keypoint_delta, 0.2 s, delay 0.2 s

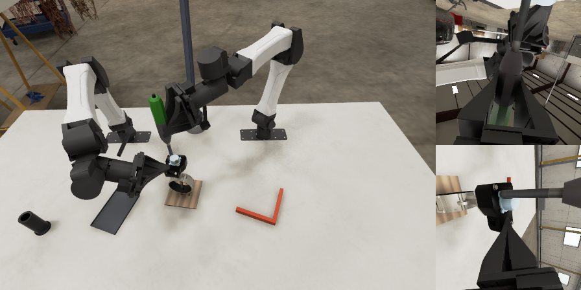R -167 518 381, 88 46 7, 46 -89 4, 0. L -154 414 423, -84 18 -52, 53 1 -85, 30. Camera 717, -3 75 66, 100 3 0

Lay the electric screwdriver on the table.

R500500500500500500500500500 L500499500495499509505499491
